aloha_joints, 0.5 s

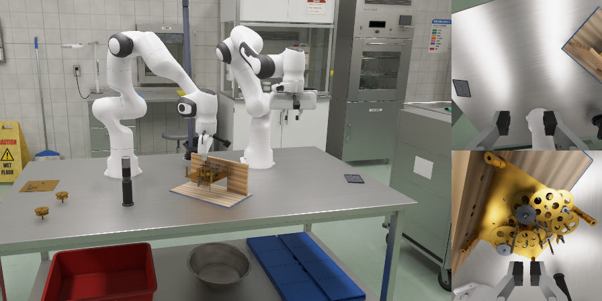R joints 11 9 32 134 -7 41 -23, 432 -19 176, -3 -3 -100, 94 -34 -2, 8. L joints -53 -31 50 135 25 68 -31, 499 341 349, 0 1 -100, -23 -97 -1, 38. Camera 2079 -364 663, -93 25 -26, 25 97 2
[-0.933, -0.545, 0.873, 2.364, 0.440, 1.185, -0.548, 0.47, 0.183, 0.151, 0.556, 2.346, -0.122, 0.708, -0.393, 0.10]

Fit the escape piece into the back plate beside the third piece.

[-0.933, -0.546, 0.873, 2.365, 0.440, 1.185, -0.548, 0.47, 0.165, 0.178, 0.543, 2.350, -0.148, 0.658, -0.474, 0.11]
